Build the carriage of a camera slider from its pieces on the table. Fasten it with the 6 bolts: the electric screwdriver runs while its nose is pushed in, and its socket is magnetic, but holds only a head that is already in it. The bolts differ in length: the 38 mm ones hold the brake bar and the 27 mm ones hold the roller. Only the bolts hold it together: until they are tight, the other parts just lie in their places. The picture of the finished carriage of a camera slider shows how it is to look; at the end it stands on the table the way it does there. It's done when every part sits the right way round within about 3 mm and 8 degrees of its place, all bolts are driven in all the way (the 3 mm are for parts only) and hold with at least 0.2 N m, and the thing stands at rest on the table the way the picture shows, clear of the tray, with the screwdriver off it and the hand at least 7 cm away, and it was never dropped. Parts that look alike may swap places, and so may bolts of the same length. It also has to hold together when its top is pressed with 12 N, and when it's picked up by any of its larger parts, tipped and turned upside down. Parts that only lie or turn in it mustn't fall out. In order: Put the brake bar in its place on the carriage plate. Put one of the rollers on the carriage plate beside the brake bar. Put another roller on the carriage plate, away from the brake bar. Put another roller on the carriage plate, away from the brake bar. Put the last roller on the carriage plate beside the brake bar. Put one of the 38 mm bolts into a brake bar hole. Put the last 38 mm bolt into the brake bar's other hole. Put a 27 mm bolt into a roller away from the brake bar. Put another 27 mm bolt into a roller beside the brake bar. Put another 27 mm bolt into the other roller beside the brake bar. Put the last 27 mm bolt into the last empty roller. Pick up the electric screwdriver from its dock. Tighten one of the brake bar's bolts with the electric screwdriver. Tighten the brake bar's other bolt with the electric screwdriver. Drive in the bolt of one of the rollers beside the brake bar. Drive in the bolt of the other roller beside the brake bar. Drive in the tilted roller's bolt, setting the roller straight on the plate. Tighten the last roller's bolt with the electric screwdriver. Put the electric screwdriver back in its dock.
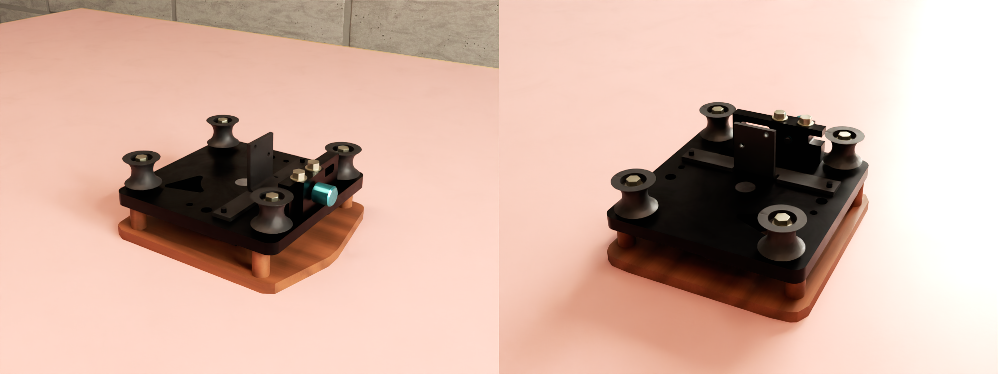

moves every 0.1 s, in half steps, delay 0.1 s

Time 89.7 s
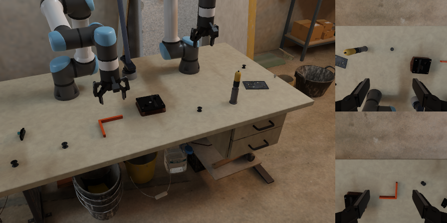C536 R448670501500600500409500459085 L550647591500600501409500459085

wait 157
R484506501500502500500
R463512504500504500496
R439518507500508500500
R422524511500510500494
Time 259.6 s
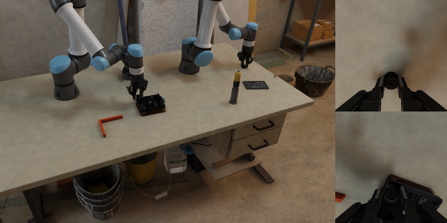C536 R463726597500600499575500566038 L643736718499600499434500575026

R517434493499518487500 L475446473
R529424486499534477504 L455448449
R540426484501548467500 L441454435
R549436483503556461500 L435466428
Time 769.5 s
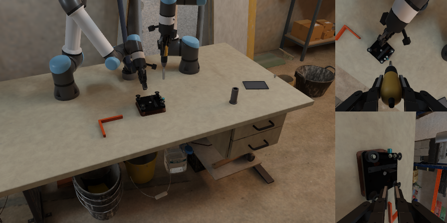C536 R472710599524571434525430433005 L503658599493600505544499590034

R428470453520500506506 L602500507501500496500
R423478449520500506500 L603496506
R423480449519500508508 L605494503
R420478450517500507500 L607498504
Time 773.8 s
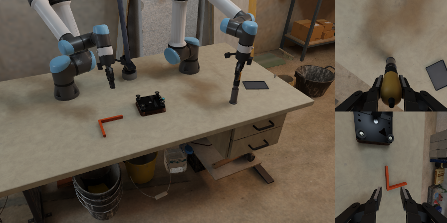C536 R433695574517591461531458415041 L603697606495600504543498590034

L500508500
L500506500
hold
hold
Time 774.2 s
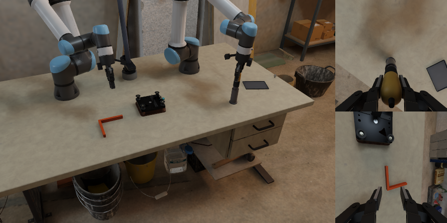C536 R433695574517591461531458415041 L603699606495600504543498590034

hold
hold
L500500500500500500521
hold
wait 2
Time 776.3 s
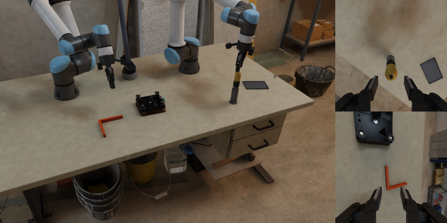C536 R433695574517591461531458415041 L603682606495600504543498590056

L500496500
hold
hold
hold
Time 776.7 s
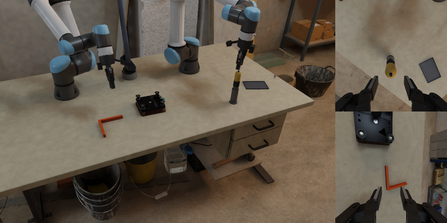C536 R433695574517591461531458415041 L603680606495600504543498590056

hold
hold
hold
hold
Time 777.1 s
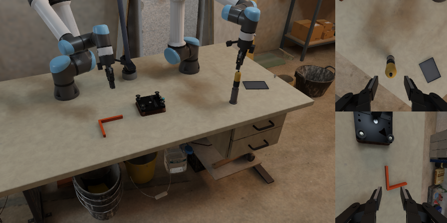C536 R433695574517591461531458415041 L603680606495600504543498590056

hold
hold
hold
hold
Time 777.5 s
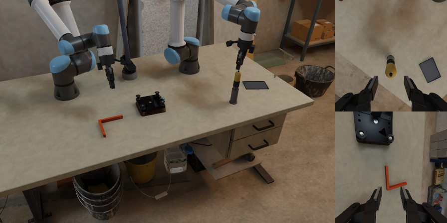C536 R433695574517591461531458415041 L603680606495600504543498590056

done
